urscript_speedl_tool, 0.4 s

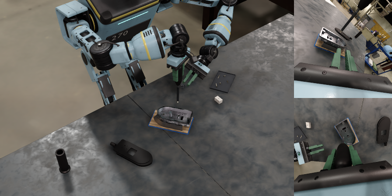R 88 1131 1322, 0 100 0, -57 0 -82, 35. L 137 1281 1448, -57 23 -79, -79 -43 44, 14. Base. Camera 2164, -3 69 72, 100 4 0

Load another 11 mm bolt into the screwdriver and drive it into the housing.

speedl(in_tool([0.072, 0.077, 0.083, 0.00, 0.00, 0.00]), a=5) # right
rq_move(255) # right
speedl(in_tool([-0.015, -0.059, -0.071, 0.48, -0.12, -1.12]), a=5) # left
rq_move(233) # left
set_base([0.000, 0.000, 0.000])
